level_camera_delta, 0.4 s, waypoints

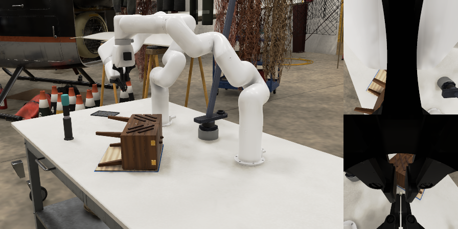R -242 380 1842, 42 58 -70, -86 0 -51, 2. L -231 327 1823, 0 100 0, 86 0 51, 12. Camera 635, 0 27 96, 100 2 0

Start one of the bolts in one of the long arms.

R500500500500500500498 L509524485
